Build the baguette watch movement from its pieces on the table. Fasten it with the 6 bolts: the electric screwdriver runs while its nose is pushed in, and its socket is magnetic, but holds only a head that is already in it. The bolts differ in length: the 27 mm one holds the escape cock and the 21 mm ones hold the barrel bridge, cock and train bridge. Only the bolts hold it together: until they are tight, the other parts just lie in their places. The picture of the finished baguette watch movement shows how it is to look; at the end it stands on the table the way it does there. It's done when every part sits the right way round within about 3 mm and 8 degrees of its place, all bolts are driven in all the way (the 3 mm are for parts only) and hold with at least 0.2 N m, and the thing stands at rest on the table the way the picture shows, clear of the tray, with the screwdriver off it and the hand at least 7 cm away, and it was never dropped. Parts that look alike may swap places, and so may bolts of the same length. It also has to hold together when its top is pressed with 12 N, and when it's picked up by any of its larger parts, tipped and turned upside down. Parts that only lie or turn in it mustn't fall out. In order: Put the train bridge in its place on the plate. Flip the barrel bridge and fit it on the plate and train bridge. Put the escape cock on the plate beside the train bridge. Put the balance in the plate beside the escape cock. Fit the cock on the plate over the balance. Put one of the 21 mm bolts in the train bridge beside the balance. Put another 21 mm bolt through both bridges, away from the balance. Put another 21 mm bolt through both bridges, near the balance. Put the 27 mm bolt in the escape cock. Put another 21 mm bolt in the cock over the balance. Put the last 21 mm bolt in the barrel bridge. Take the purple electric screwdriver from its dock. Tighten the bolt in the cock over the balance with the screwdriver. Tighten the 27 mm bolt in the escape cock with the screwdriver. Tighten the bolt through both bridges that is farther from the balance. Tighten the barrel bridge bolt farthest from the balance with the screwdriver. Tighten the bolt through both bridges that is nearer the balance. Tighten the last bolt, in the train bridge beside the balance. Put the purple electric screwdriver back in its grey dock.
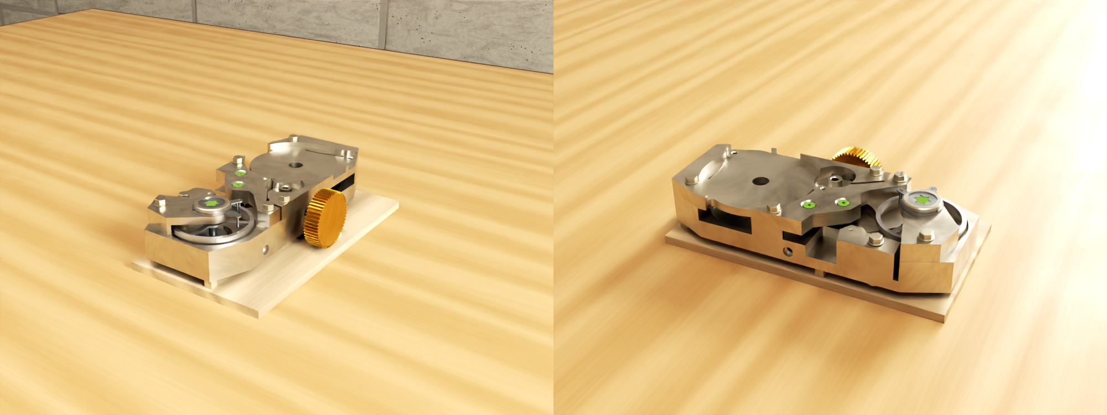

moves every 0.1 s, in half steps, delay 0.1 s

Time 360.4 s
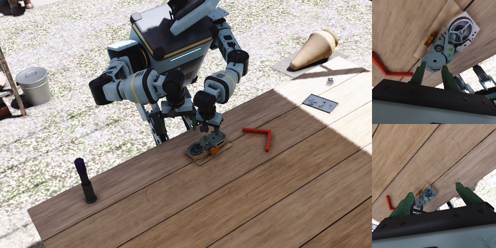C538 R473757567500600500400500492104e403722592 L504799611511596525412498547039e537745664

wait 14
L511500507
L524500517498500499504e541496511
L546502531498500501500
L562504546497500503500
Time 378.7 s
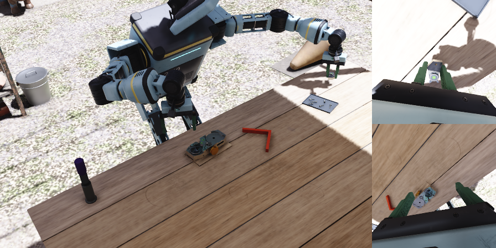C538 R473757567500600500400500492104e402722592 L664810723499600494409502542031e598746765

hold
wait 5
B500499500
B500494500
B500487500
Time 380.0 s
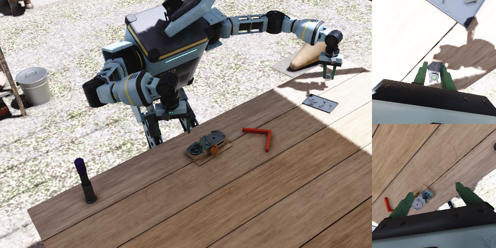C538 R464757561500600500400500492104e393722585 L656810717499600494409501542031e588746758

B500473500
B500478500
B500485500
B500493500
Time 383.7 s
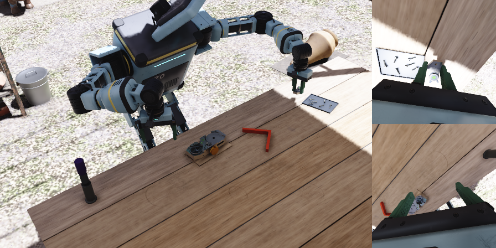C538 R454757554500600500400500492104e384722580 L609807687498600496431501572031e578745758

L415492446500526500500
L413494445500526500500
L415496446502526501500
L414494444502526501500
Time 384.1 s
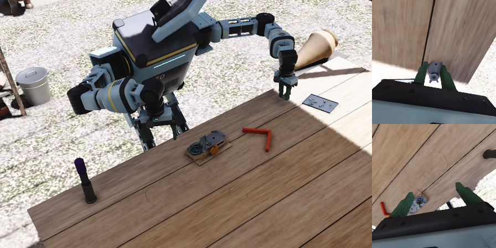C538 R454757554500600500400500492104e384722580 L590806675498600498447501585031e580746751

L414494444501524502500
L413494445499524502500e507504442
L415494448500526500500
L417492448500526500500
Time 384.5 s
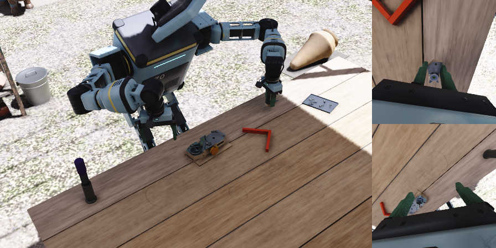C538 R454757554500600500400500492104e384722580 L571805662497600499464500593031e582748738

L417494447501526502500
L416494442501526502500
L414494442500524500500e489504412
L414492442500524500500
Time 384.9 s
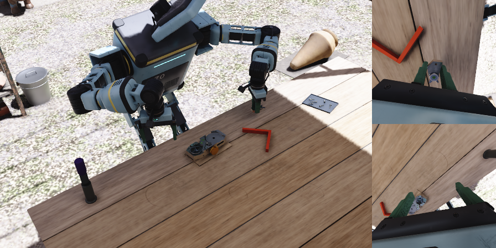C538 R454757554500600500400500492104e384722580 L552804650496600500483499599031e581750720

L416492444499526502500
L416494444499526502500
L418492443499524502500e468498411
L416492444499526502500
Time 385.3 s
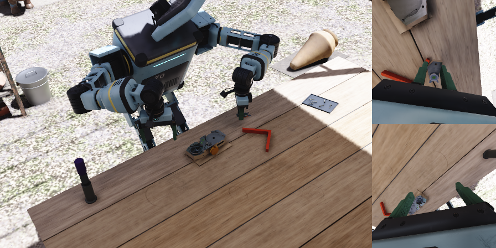C538 R454757554500600500400500492104e384722580 L533802637496600501503499600031e575750700

L415494446499526502500
L417494448499524502500
L417496448499524502500
L415494448499526502500e440494424
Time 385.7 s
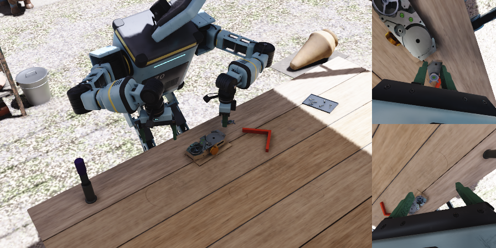C538 R454757554500600500400500492104e384722580 L515801625495600503522498598031e564751682

L413494445500526500500
L414494444499526502500
L416496442499524502500
L418496443499524502500
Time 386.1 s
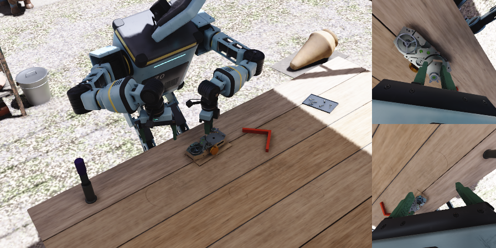C538 R454757554500600500400500492104e384722580 L496800613494600504541498591031e548750666

L423502446499524502500e422492450
L441514459498518501500
L460526473498512501500
L483530487
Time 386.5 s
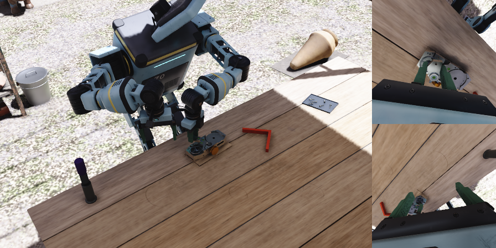C538 R454757554500600500400500492104e384722580 L481802602494600505555499584031e534750657

L497526497
L500518500
L499512502
L499508502
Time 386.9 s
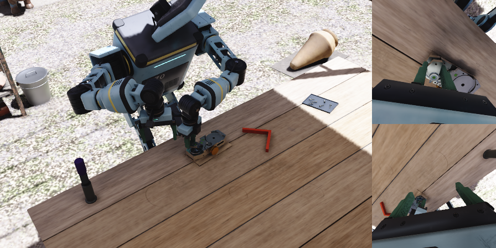C538 R454757554500600500400500492104e384722580 L479807601494600505556500583031e533753657

L500506500
hold
hold
L500498500
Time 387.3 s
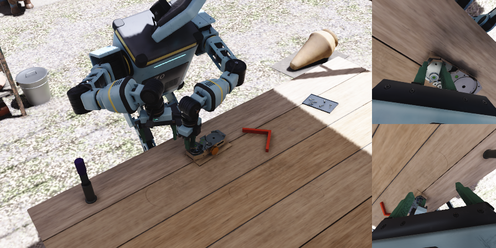C538 R454757554500600500400500492104e384722580 L479808602494600505556500583031e533753657

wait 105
L500502500
L500504500
L502504501
L502504501501502498500
L500504500
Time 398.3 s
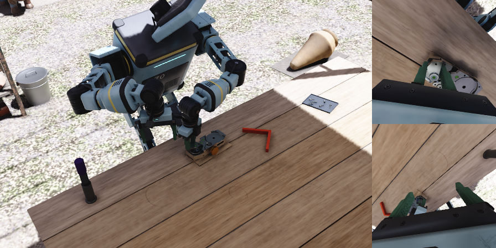C538 R454757554500600500400500492104e384722580 L480809602494600505556499583031e533754657

L498504499500500500500
hold
L500502500
L501502498
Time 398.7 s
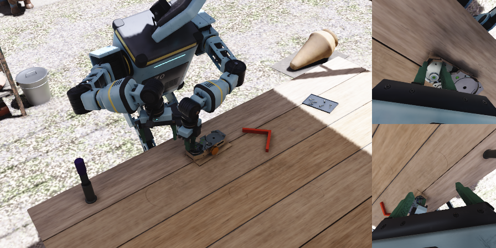C538 R454757554500600500400500492104e384722580 L479809601494600505556499583031e533754657

L501504498
hold
hold
hold
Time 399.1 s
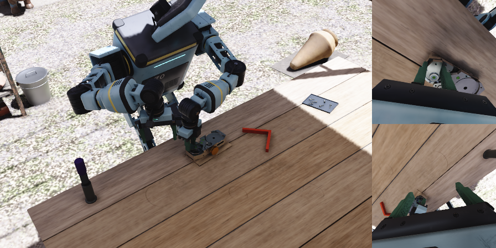C538 R454757554500600500400500492104e384722580 L479810601494600505556499583031e533754657

hold
L499500502
hold
hold
hold
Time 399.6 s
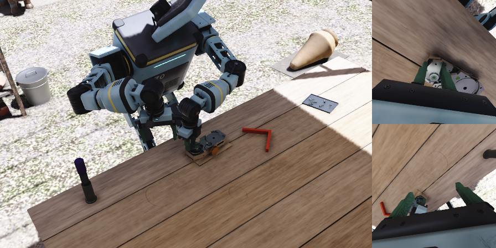C538 R454757554500600500400500492104e384722580 L479810601494600505556499583031e533754657

hold
hold
hold
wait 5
L500500500
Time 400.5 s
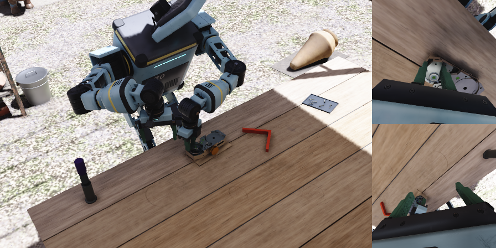C538 R454757554500600500400500492104e384722580 L479810601494600505556499583031e533754657

hold
hold
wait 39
L501500498
L499500496
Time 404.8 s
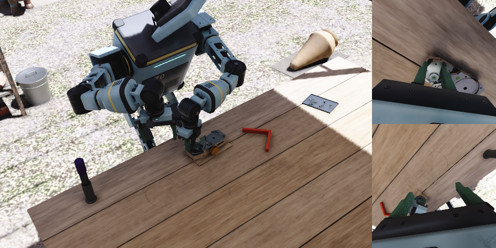C538 R454757554500600500400500492104e384722580 L480810601494600505556499583031e533754657

hold
L499500498
L501502498497500497500
L500502500495500495500
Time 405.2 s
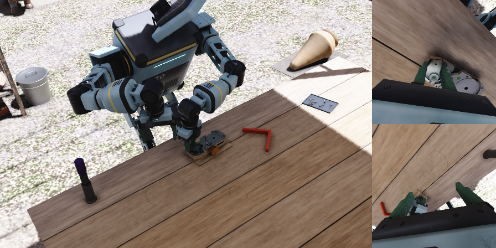C538 R454757554500600500400500492104e384722580 L479811601495600504556499583031e532754657

L502502501496500493500
L502502501496500493500
L500500500495500495500
L499498502
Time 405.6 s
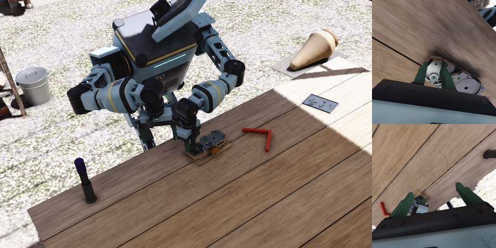C538 R454757554500600500400500492104e384722580 L479811601500600501556500583031e532754657

L501500502
hold
hold
L498500499
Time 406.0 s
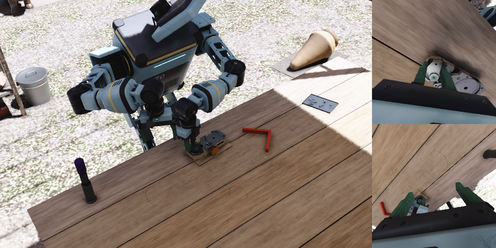C538 R454757554500600500400500492104e384722580 L480811601500600500556500583031e532754657

L499500498
hold
hold
L502500501
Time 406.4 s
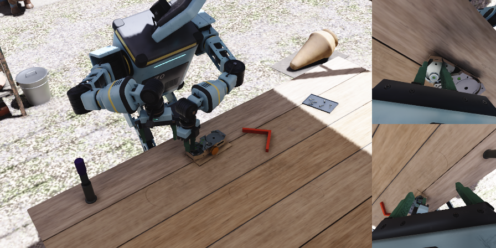C538 R454757554500600500400500492104e384722580 L479811601500600500556500583031e532754657

hold
L500502500
hold
hold
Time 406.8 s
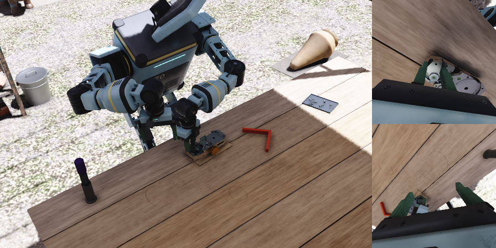C538 R454757554500600500400500492104e384722580 L479811601500600500556500583031e532754657

L500502500
hold
hold
hold
hold
L500504500
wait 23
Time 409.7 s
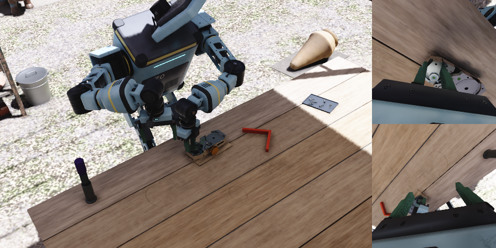C538 R454757554500600500400500492104e384722580 L479812601501600500556500583031e532754657

hold
hold
hold
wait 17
L500502500500500500514
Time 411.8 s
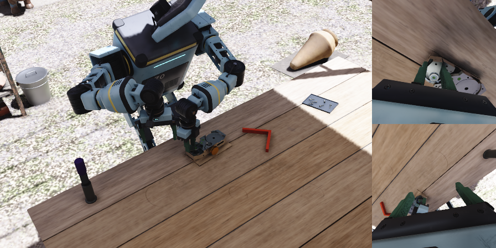C538 R454757554500600500400500492104e384722580 L479812601500600500556500583031e532754657

L500502500500500500512
hold
hold
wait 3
L500490500500500500505
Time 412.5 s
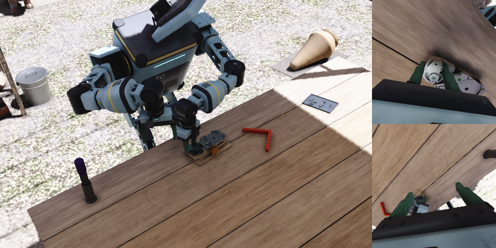C538 R454757554500600500400500492104e384722580 L479812601500600500556500583043e532754657

L500476500500500500514
L500462500e502474499
L500454500500500500510
L500458500
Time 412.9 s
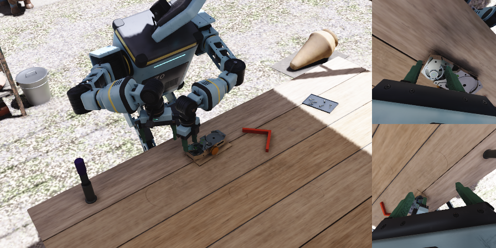C538 R454757554500600500400500492104e384721580 L479805601500600500556500583064e533749657

L501468498
L501480498
hold
hold
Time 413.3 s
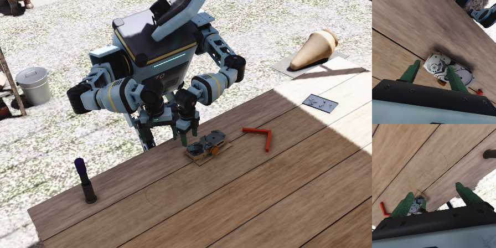C538 R454757554500600500400500492104e384722580 L480800601500600500556500583067e533747656

hold
L500500500
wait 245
L509500505501498498503
L524502511501496496500
L542504520502492494496
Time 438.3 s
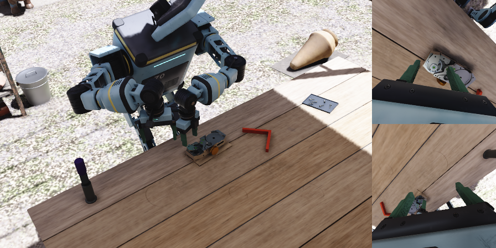C538 R454757554500600500400500492104e384722580 L481800601501600500555499583070e534747657

L564504530505488491500
L581504538505484489495e556492530
L592504543506482487500
L595506546506482487497
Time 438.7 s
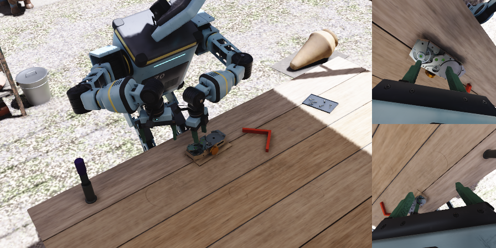C538 R454757554500600500400500492104e384722580 L496801609509600504546493588061e546746664

L594508544506484485500
L594508542504484485500e551490543
L595506540504482485500
L599504541504482485495
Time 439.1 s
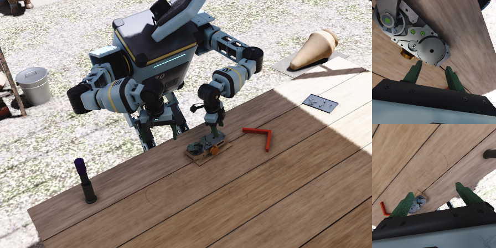C538 R454757554500600500400500492104e384721580 L517802618519598509533485593058e558745674

L599506541502484484500
L601504542502482484497
L598504543502482484500e540488550
L596504544502484484500
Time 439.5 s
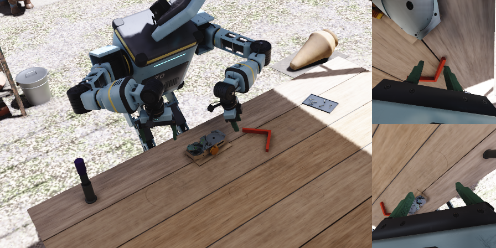C538 R454757554500600500400500492104e384722580 L539803628528595514518481596050e568744685

L596504544500484484500
L596502543500484484495
L592504542500484484500
L593504540501484482500e520492547
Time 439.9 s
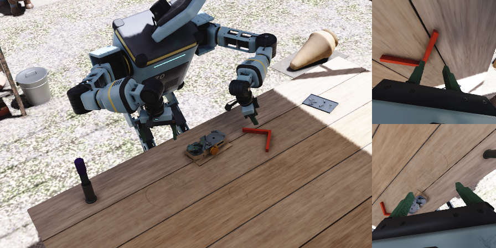C538 R454757554500600500400500492104e384722580 L560804638538591518504479598045e575743697

L595504540499484481500
L596504543498484483495
L596506544498484483500
L596500543497486481497
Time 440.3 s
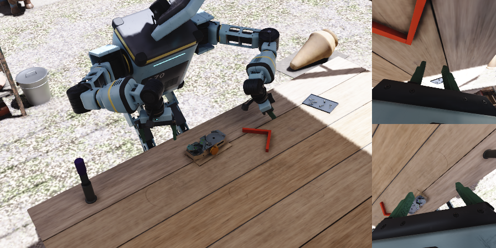C538 R454758554500600500400500492104e384721580 L581805647547585523489480597040e579742708

L592500543497486481500e513494543
L592500543496486482500
L594500542496486482500
L596502543497486481495
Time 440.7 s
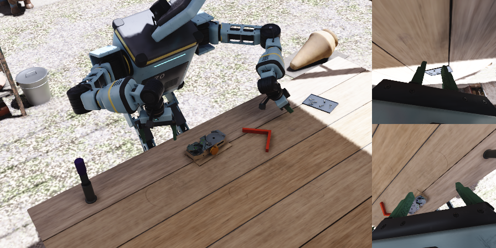C538 R454757554500600500400500492104e384722580 L602805657555579527476485596037e581742717

L595506546497486481500
L593504546495488480497e505500528
L592502542495488480500
L589502539495488482500
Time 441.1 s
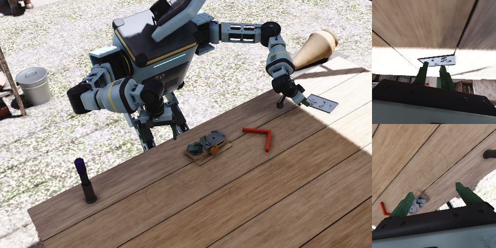C538 R454757554500600500400500492104e384722580 L623806667564571531464492593029e582743723

L585506539495490482500
L566516532495492486500
L535532516498496493500
L510536501499500498503
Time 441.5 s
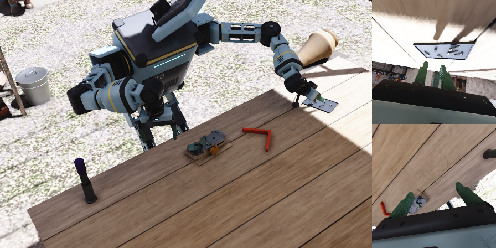C538 R454757554500600500400500492104e384722580 L640809675568565534456500590029e582746725

L501528498
L498516499500500500495
L498508499
hold
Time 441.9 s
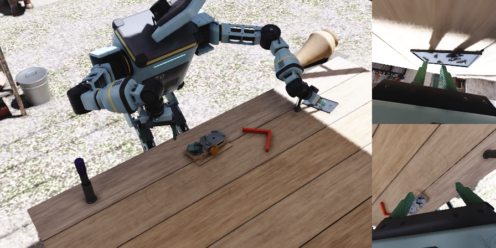C538 R454757554500600500400500492104e384722580 L640814674569564533456500590027e582748724

hold
hold
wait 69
L500500500500500500493
L500502500
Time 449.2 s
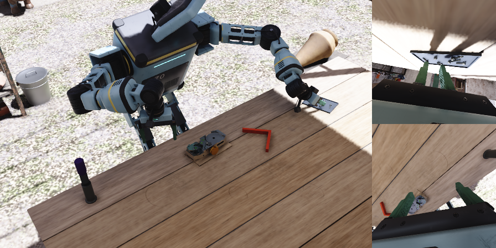C538 R454757554500600500400500492104e384722580 L640814674569564533457500590023e582748724

L500508500500500500493
L499510498e498498491
L499510498501500498497
L501510498
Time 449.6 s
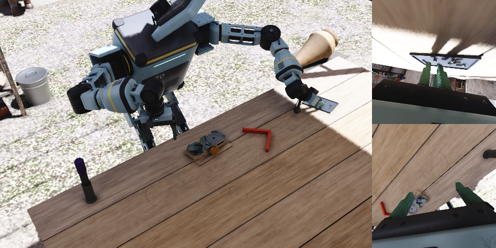C538 R454757554500600500400500492104e384721580 L640816674569564533457500590013e581748723

L499514502
L500510500
L498508499
L498506499
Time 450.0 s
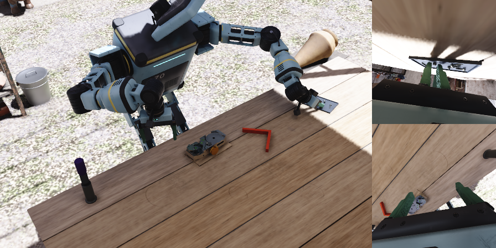C538 R454757554500600500400500492104e384721580 L640818674569564534456500590013e581749722

L500504500
L500504500
L500504500
L500500500
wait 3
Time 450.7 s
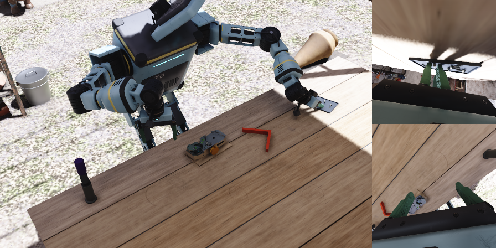C538 R454757554500600500400500492104e384721580 L640819674569564534457500590013e581749722

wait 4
L500498500500500500486
hold
hold
hold
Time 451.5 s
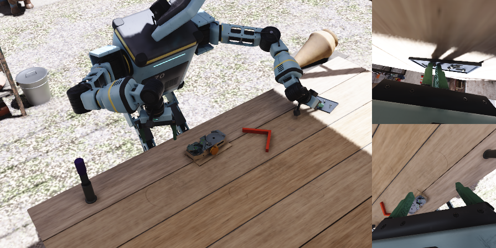C538 R454757554500600500400500492104e384721580 L640818674569564534457500590008e581749722

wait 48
L500498500
L500484500
L497466497499500502500
L478452488497500505500
L456452478491500510500
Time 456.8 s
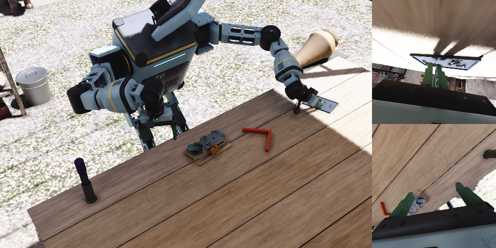C538 R454757554500600500400500492104e384721580 L639813673569565533457500590008e582746724

L433468465486498515500
L414486456483496518500
L405496452482498520500e500490492
L403498453482498522500
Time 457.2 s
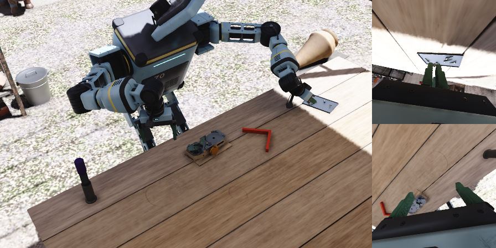C538 R454757554500600500400500492104e384722580 L623807665560575526455505589008e582743724

L403496451482496522500
L404496449482496522500
L404500449484496522500
L403500451484496522500e496500476
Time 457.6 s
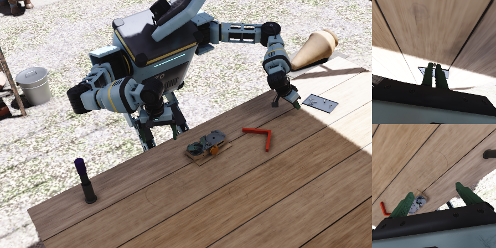C538 R454757554500600500400500492104e384722580 L601806654547587515452510587008e581744721

L406494450482496522500
L406490448482496522500
L406492450484496522500
L406490448484496522500e492502469
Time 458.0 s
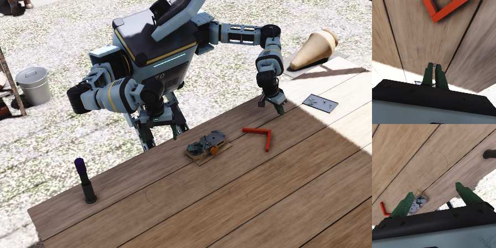C538 R454757554500600500400500492104e384722580 L580805643532595505447514584008e580745714

L406490450484496522500
L404490449485498525500
L405492452485498525500
L408490450485496523500e489508464
